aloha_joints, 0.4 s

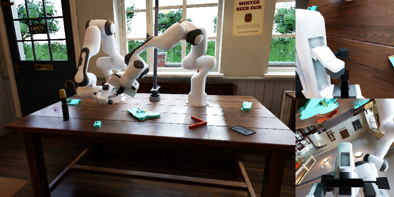R joints 9 19 -16 150 87 97 37, 419 -195 167, 2 100 2, -90 1 43, 53. L joints 2 38 51 116 33 29 -155, 420 -175 170, -34 -63 -70, -27 78 -57, 9. Camera 1712 312 474, -95 -21 -25, -21 98 -2
[0.041, 0.667, 0.897, 2.024, 0.568, 0.500, -2.712, 0.12, 0.154, 0.334, -0.277, 2.611, 1.512, 1.690, 0.650, 0.66]

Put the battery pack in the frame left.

[0.040, 0.666, 0.897, 2.025, 0.567, 0.500, -2.712, 0.00, 0.159, 0.346, -0.334, 2.601, 1.468, 1.724, 0.646, 0.74]
